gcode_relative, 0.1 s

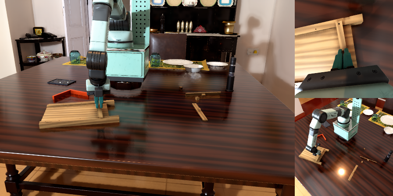R 458 -22 45, -33 -12 -94, -35 94 0, 7. Camera 1436 313 429, -94 -12 -33, -13 99 1

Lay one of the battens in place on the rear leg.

G91 G1 X0.0 Y0.0 Z0.0 A0.0 B0.0 C0.0 S21.9
